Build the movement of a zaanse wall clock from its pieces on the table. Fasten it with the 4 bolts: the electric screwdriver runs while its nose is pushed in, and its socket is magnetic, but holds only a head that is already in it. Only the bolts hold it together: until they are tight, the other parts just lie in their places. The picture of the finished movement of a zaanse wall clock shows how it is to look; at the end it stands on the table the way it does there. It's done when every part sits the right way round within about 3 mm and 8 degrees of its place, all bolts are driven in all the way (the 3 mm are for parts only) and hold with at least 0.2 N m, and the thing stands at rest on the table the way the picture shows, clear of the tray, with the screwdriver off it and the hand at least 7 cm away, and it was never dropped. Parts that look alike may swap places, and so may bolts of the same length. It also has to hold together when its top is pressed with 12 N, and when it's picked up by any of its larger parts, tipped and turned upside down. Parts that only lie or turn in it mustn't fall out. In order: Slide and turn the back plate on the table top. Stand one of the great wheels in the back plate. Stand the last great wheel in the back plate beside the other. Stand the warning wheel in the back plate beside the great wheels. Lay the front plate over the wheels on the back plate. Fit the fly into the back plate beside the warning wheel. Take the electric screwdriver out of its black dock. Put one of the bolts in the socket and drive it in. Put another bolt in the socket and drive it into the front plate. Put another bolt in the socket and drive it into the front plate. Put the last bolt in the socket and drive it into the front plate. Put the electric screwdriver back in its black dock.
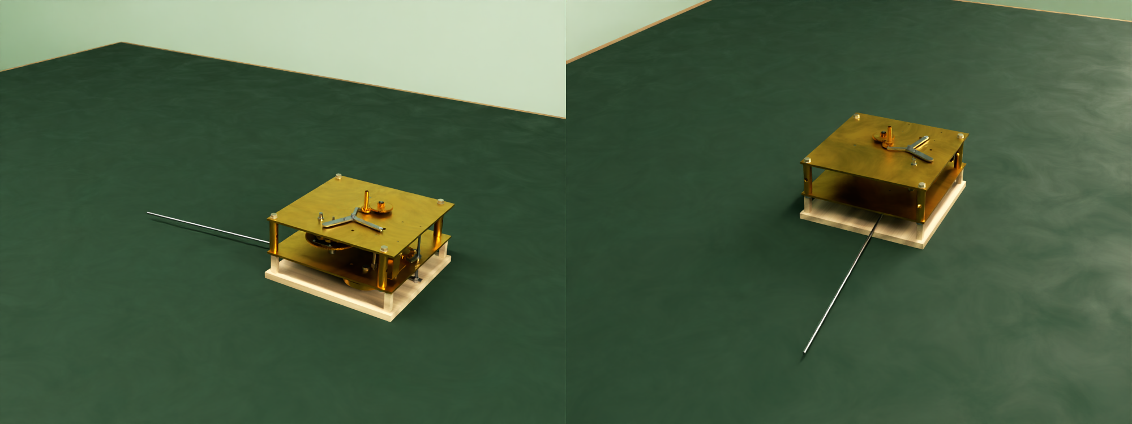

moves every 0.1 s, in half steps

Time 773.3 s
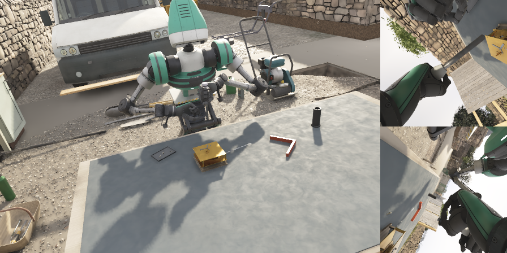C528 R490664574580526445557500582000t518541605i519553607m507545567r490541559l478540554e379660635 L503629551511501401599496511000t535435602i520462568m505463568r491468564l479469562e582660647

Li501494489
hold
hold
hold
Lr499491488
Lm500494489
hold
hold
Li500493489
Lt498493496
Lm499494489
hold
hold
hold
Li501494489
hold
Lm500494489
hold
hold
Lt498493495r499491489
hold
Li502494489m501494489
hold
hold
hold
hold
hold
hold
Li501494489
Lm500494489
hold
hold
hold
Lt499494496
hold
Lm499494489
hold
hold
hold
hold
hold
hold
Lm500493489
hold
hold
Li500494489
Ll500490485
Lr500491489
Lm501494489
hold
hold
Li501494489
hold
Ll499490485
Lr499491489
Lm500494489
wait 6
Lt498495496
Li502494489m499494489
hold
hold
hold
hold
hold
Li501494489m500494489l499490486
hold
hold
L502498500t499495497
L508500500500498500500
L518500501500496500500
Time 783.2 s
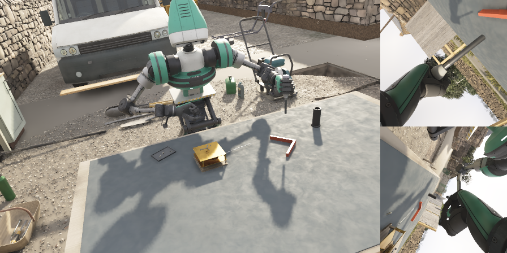C528 R490664574580526445557500582000t518541605i519553607m507545567r490541559l478540554e379660636 L611631550582501443557493582000t535435602i520462568m506463568r491468564l479469562e601646678

Ll500490486
hold
hold
Lm501494489
Li501494489
L500498502500500502500
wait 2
L500498500t499494496
Lm500494489l499490486
hold
Rt501504498i501496498
R498500500501500502500t502512493i502490493
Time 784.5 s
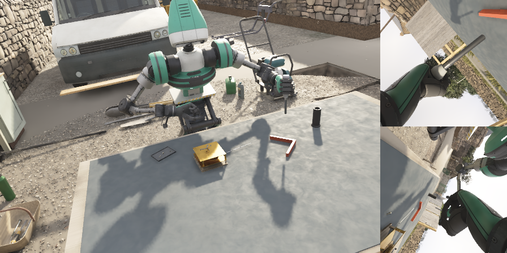C528 R490664574580526445557500582000t518541605i519552607m507544567r490541559l478540554e379660636 L611631551582501443557494582000t535435602i520462568m506463568r491468564l479469562e601647678

R499502498503500505500t503519487i504483487
R501504494507498512500t504522483i504480484m500500498r500501498l500501498
R502506492510498517500
R505508489513498522500t503516488i503485489m500500501r500500501l501500500 Lm499494489
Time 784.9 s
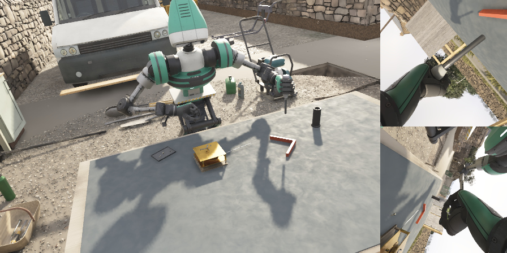C528 R490665573577536448556501583000t518542605i520552607m507545565r490542558l478541552e378658631 L611631551582501443557494582000t535435602i520462568m506463568r491468564l479469562e601647678

R506512485516496525500t501505496i501496497m500499505r500499505l501499504 Li500493489
R506514483519496530500t500495501i499506501m499500506r500499504l500499503
R507514481519496532500t500496501i499504501m499500506r500498504l501498503
R509514482519496532500t500493501i499507501m500500505r500499503l500498503
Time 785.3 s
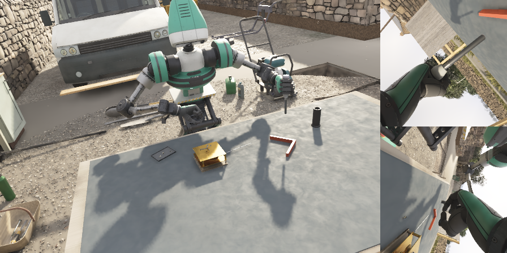C528 R491669570569558456553502585000t518539606i519556607m506544572r490540563l479539556e381655619 L611631551582501443557494582000t535435602i520462568m505463568r491468564l479469562e601647678

R509512482519496532500t500496501i499503501m500500502r500499503
R507512481521496532500t500496500i499504500m500500501r500500502
R507512481521496532500l500501501 Li501494489m500494488
R509516482519496532500l500501501
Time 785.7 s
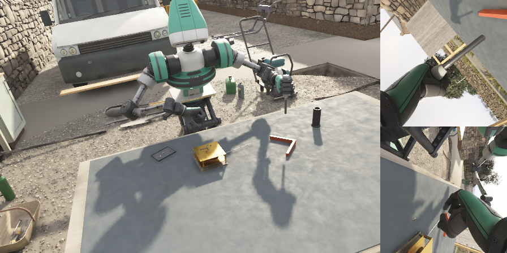C528 R493673566555577467550501586003t518534606i518560607m506544574r490540566l479538559e390654607 L611631551582501443557494582000t535435602i520462568m505463568r491468564l479469562e601647678

R511516480519496532500
R511516482519496532500 Lm501494489
R509514482519496532500
R509516482519498532500 Li501494489
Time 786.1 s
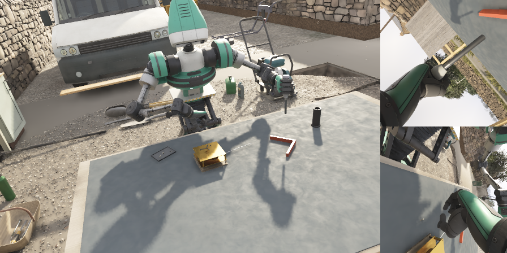C528 R494677563536591480547501588003t518534606i518560607m506544574r490540566l479539559e401652597 L611631550582501443557494582000t535435602i520462568m506463568r491468564l479469562e601647678

R511516480519498532500
R513516481519496532500
R513516481519496532500
R511516480519496532500
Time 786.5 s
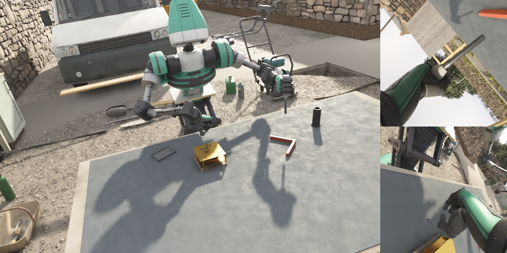C528 R496681559515599494545499589003t518534606i518560607m506544574r490540566l479539559e415649589 L611631550582501443557494582000t535435602i520462568m506463568r491468564l479469562e601647678

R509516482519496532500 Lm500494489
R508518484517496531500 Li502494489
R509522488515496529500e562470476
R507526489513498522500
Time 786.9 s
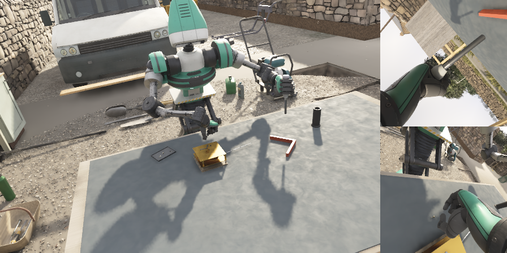C528 R497685556494600506543497590003t518534606i518560607m506544574r490540566l479539559e429643584 L611631551582502443557494582000t535435602i520462568m506463568r491468564l479469562e601647678

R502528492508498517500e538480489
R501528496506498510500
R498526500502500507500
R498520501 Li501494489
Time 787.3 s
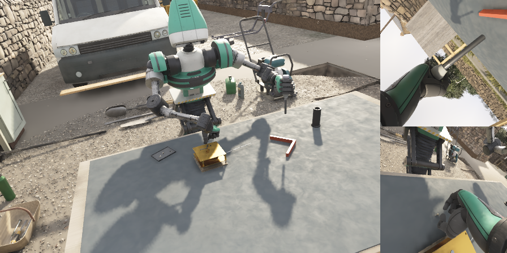C528 R496691556487599510543496590003t518534606i518560607m506544574r490540566l479539559e436641583 L611631551582501443557494582000t535435602i520462568m506463568r491468564l479469562e601647678

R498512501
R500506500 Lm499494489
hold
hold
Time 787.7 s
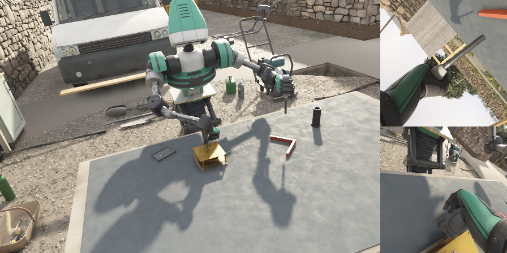C528 R496692556487599510543497590003t518534606i518560607m506544574r490540566l479539559e436642583 L611631550582501443557494582000t535435602i520462568m505463568r491468564l479469562e601647678

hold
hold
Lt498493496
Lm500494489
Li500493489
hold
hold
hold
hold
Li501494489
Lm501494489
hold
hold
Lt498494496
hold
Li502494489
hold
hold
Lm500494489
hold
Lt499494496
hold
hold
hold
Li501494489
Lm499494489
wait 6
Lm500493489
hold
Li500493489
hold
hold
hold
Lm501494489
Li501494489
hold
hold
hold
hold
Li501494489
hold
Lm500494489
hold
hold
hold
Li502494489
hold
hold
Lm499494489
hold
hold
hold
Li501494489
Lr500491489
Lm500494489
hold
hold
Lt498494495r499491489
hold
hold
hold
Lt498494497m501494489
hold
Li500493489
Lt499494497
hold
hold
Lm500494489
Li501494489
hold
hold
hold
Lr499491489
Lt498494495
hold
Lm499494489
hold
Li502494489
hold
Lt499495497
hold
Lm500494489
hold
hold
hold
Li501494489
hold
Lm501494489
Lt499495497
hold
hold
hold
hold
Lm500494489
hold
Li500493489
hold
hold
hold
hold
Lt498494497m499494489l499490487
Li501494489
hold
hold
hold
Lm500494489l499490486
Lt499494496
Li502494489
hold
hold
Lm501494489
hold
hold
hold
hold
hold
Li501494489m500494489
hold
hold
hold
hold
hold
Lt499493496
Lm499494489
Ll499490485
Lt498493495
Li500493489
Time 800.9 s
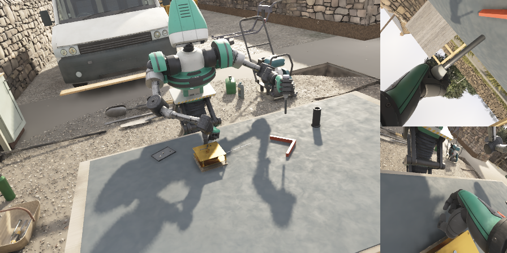C528 R496692556487599510543497590003t518534606i518560607m506544574r490540566l479539559e436642583 L611631550582501443557494582000t535435602i520462568m506463568r491468564l478469561e601647678

hold
hold
Lm500494489
hold
Li501494489l500490486
hold
hold
Lm501494489
hold
Lt499494496i502494489
hold
hold
hold
hold
hold
Lm500494489
Ll499490486
Li501494489
hold
hold
Lm499494489
hold
hold
hold
hold
hold
hold
Lm500494489
hold
Li500493489
hold
hold
Lm501494488
hold
Lt498495497i501494489
hold
hold
hold
hold
hold
Li502494489m500494489
hold
hold
Lr499491490
hold
hold
Lt499494496
hold
hold
Li501494489m499494489
Lr499491489
hold
hold
hold
hold
Lm500494489
hold
hold
hold
hold
hold
Lm501494489
hold
Li500493489
hold
hold
hold
hold
Li501494489
Lm500494489
hold
hold
hold
hold
hold
Li502494489
Lm499493489
hold
hold
hold
hold
Lr500491489
Lm500494489
Li501494489
Ll500490485
Lr499491489
hold
hold
hold
Lm501494489
hold
Ll499490486
hold
hold
hold
hold
Li500493489m500494489
hold
hold
hold
hold
Li501494489
Lm499494489
hold
hold
hold
Lr499491489
hold
Li502494489m500494489
hold
hold
hold
hold
Lm501494489
hold
Li501494489
hold
hold
hold
Lm500494489
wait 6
Lm499494489
hold
Li500493489
hold
hold
hold
Lm500494489
Li501494489
hold
hold
hold
Lm501494489
hold
Li502494489
hold
hold
hold
Lr499491488
Lm500494489
Lt498493496l500489486
hold
Li501494489r499491489
hold
hold
Lm499494489
hold
hold
Ll499490487
hold
hold
Lm500494489
hold
R498498501
R494496499500504500500
